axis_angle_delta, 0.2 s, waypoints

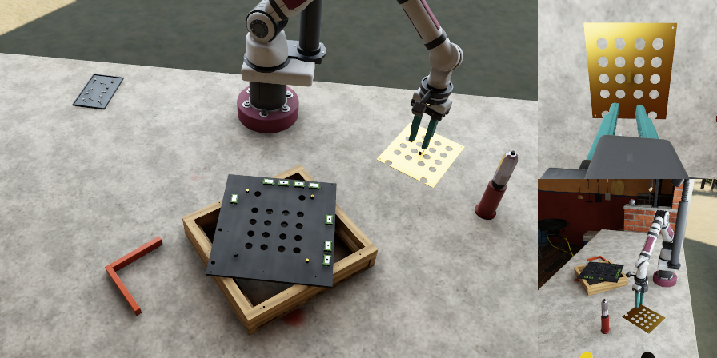R 133 396 73, 0 -3 -100, 57 82 -2, 25. Camera 1135 170 966, -67 -10 -73, -15 99 0

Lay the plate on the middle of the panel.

position: -2.6 1.9 -1.6; rotation: 0.24 0.11 0.97 4.0; gripper: 2.2
